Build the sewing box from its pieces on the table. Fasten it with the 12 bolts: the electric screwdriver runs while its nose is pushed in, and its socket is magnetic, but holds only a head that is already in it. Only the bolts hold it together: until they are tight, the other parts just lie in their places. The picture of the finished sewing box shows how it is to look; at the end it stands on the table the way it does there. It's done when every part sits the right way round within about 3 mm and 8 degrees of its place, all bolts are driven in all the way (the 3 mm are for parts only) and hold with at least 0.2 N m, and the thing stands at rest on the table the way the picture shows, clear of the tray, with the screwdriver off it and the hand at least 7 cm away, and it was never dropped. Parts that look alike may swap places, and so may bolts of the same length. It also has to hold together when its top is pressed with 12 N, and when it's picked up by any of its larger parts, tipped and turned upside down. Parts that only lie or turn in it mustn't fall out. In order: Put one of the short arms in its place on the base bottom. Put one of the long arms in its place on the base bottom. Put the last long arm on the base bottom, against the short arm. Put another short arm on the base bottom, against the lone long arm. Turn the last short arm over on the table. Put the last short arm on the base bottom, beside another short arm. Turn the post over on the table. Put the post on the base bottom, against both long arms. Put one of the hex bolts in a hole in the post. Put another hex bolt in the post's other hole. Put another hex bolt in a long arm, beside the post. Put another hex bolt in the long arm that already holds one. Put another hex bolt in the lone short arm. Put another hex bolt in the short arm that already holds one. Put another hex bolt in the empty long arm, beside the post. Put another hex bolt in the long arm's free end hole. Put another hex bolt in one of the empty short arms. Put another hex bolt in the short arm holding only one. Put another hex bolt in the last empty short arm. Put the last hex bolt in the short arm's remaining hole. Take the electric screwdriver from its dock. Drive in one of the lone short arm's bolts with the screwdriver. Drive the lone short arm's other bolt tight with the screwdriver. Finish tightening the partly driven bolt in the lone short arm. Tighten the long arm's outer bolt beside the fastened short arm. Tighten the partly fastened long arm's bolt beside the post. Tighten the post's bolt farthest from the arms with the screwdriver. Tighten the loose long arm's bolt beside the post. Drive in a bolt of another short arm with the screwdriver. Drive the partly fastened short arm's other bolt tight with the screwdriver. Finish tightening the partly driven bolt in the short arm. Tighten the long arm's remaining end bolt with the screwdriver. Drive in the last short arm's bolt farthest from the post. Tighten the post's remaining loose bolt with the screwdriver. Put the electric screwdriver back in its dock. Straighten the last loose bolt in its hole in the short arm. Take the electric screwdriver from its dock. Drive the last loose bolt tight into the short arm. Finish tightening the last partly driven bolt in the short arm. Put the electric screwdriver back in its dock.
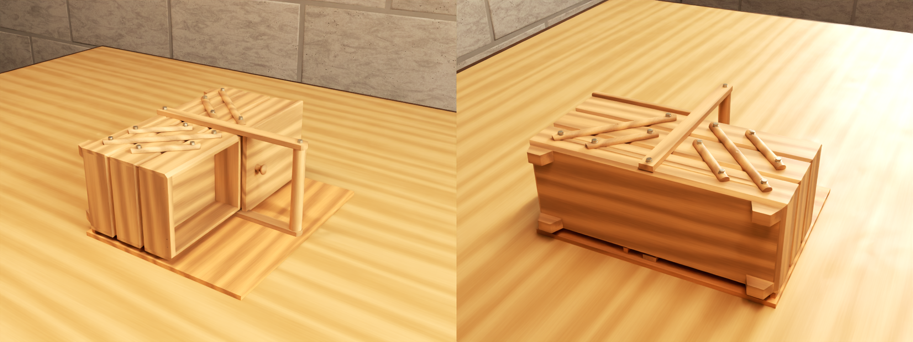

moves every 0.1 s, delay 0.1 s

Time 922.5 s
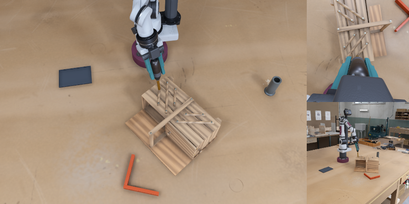C560 R505714400519596479412507452032

R503504499501500503500
R504504499501500504500
R504505499501500504500
R504505499501500504500
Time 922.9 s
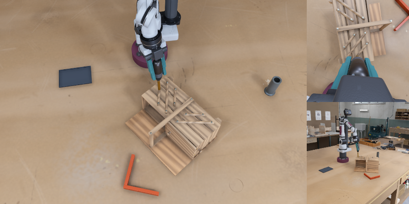C560 R507715400513597480412502452032

R503505499501500503500
R502506500
hold
R500505500500500500500
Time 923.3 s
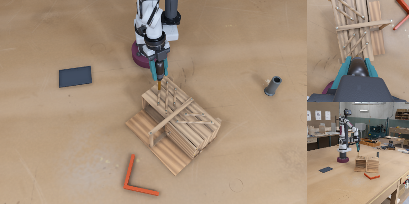C560 R508715400510598481412500453032

hold
R500506500
hold
hold
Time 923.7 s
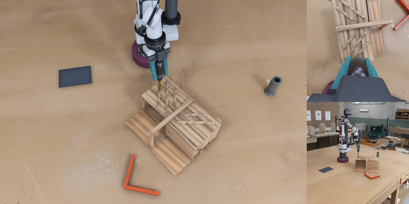C560 R508715400510598481412500453032

R500505500
hold
hold
hold
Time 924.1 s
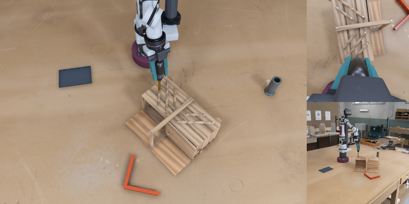C560 R508715400510598481412500453032

R500506500
hold
hold
R500505500
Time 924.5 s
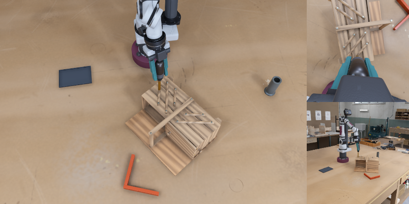C560 R508715400510598481412500453032

hold
hold
hold
hold
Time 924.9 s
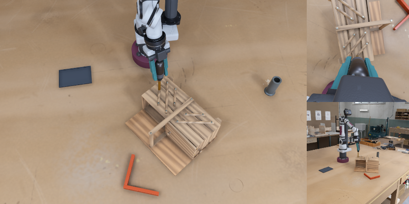C560 R508715400510598481412500453032

hold
hold
hold
hold
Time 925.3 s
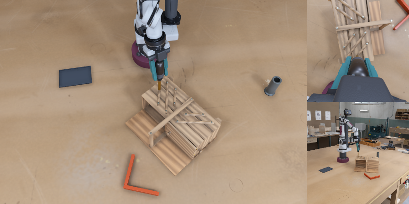C560 R508715400510598481412500453032

hold
hold
hold
hold
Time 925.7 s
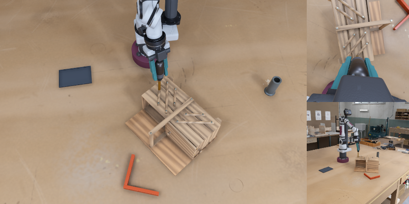C560 R508715400510598481412500453032

hold
hold
hold
hold
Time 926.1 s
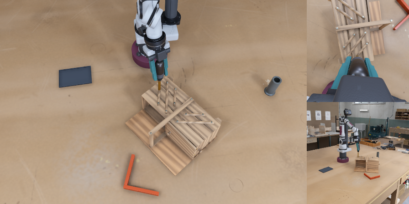C560 R508715400510598481412500453032

hold
hold
hold
hold
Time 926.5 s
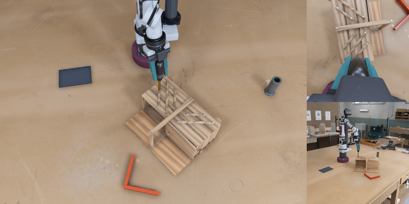C560 R508715400510598481412500453032

hold
hold
hold
hold
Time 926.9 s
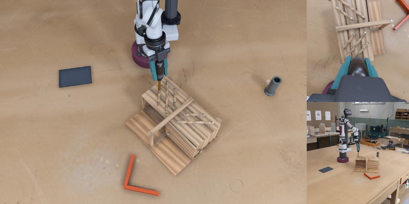C560 R508715400510598481412500453032

hold
hold
hold
hold
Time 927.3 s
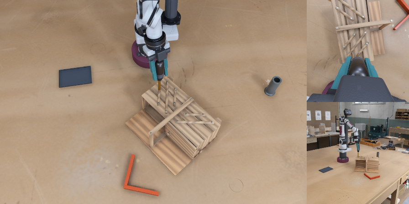C560 R508715400510598481412500453032

hold
hold
hold
hold
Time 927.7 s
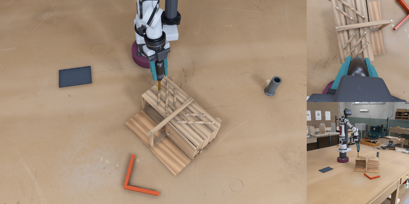C560 R508715400510598481412500453032

hold
hold
hold
hold
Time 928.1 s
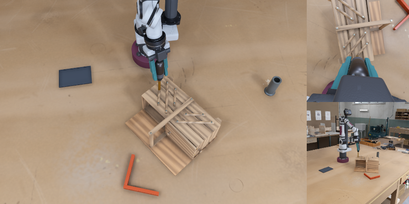C560 R508715400510598481412500453032

hold
hold
hold
hold
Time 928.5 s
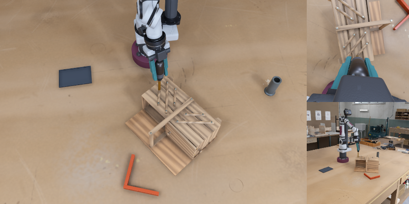C560 R508715400510598481412500453032

hold
hold
hold
hold
